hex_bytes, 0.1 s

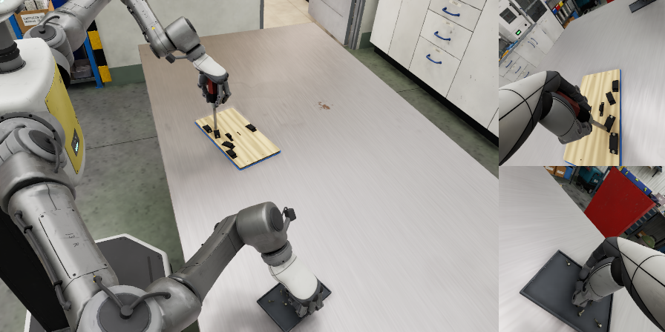R 117 788 409, 2 100 3, 70 0 -71, 0, tips 18 39 122, 19 62 123, 7 47 80, -11 43 71. L -117 658 1046, -3 100 1, -92 -3 38, 19, tips 15 -30 133, 27 -64 135, 7 -67 134, -11 -46 60. Base. Camera 794, 0 67 74, 100 0 0

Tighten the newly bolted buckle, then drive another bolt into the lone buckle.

800800800800800800FF1800800800800800800800800800800800800808812804800800800F51800800800800800800800800800800800800800800800
